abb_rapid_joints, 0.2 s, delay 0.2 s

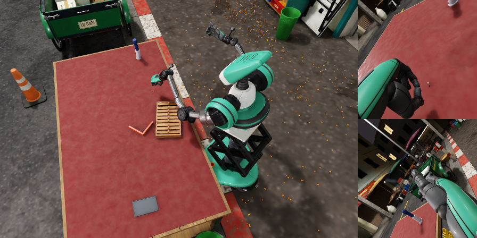R joints 21 35 19 110 65 -38 68, 608 -353 344, 64 76 4, 76 -64 3, 0, tips 64 96 80, 23 80 105, 5 84 111, -13 78 105, -32 68 91. L joints 59 7 -30 71 3 -83 41, 693 130 93, 3 0 -100, -95 -30 -3, 0, tips 17 -39 106, 19 -52 108, 7 -44 71, -10 -40 63, -21 -39 57. Torso joints 204. Base. Camera -349 999 1579, 39 -41 -83, -74 -67 -2
T_ROB_R: MoveAbsJ [21.1,35.4,18.8,109.6,64.7,-38.3,68.3], vmax, fine, tool0;
T_ROB_R: g_MoveTo 0.0;
T_ROB_R: Set_thumb [64.4,95.7,79.9];
T_ROB_R: Set_index [23.4,80.2,104.7];
T_ROB_R: Set_middle [4.9,84.1,110.8];
T_ROB_R: Set_ring [-13.1,78.0,105.3];
T_ROB_R: Set_little [-31.8,68.3,91.0];
T_ROB_L: MoveAbsJ [59.1,7.4,-30.0,71.1,2.7,-82.9,41.4], vmax, fine, tool0;
T_ROB_L: g_MoveTo 0.0;
T_ROB_L: Set_thumb [17.3,-38.9,106.3];
T_ROB_L: Set_index [19.0,-51.9,108.0];
T_ROB_L: Set_middle [6.6,-43.5,71.2];
T_ROB_L: Set_ring [-9.6,-40.3,63.3];
T_ROB_L: Set_little [-20.9,-39.3,57.3];
Set_torso [204.5];
Set_base [0.0,0.0,0.0];

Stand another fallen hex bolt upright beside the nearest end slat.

T_ROB_R: MoveAbsJ [21.2,35.4,18.8,109.7,64.6,-38.3,68.5], vmax, fine, tool0;
T_ROB_R: Set_thumb [64.6,96.0,80.0];
T_ROB_R: Set_index [22.9,79.5,105.1];
T_ROB_R: Set_middle [4.9,84.3,110.9];
T_ROB_R: Set_ring [-13.0,78.1,105.3];
T_ROB_L: MoveAbsJ [52.1,15.7,-29.7,85.7,15.8,-82.9,28.8], vmax, fine, tool0;
T_ROB_L: Set_thumb [17.4,-39.8,106.0];
T_ROB_L: Set_index [19.0,-50.1,107.0];
T_ROB_L: Set_middle [6.6,-43.6,71.1];
T_ROB_L: Set_ring [-9.7,-40.4,63.7];
T_ROB_L: Set_little [-20.6,-39.3,57.3];
